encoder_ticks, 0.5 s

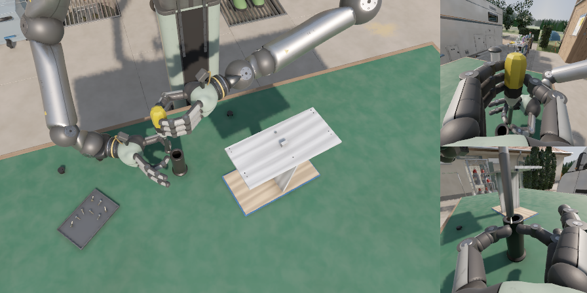R joints -5 37 -14 69 -57 50 84, 434 -216 852, 46 89 2, 89 -46 0, 6, tips 0 -12 128, 23 80 144, 0 12 131, -23 80 144. L joints 49 24 -103 102 24 -2 138, 430 -214 1023, 30 -95 -2, -95 -30 1, 27, tips 0 24 144, 23 -21 147, 0 -21 146, -23 -21 146. Torso joints 836. Base. Camera 863 -233 1634, -46 18 -87, 33 94 2
1994,2472,1889,2829,1402,2612,3002,6,0,-12,128,23,80,144,0,12,131,-23,80,144,2607,2318,875,3213,2316,2028,3615,27,0,24,144,23,-21,147,0,-21,146,-23,-21,146,836,0,0,2048

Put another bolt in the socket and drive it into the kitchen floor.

1994,2471,1889,2830,1402,2611,3003,3,0,-12,128,23,80,144,0,9,130,-23,80,144,2616,2323,876,3229,2314,2018,3619,12,0,0,135,23,-6,143,0,-8,142,-23,-6,141,836,0,0,2048
